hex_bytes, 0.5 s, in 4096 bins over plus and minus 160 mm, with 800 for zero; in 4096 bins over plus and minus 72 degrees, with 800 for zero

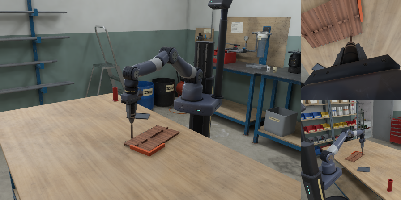R -99 501 1345, -1 100 0, -60 0 -80, 35. Base. Camera 660, 0 30 95, 100 0 0

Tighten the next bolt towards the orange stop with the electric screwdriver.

7FE7FE815800800800FE5800800800
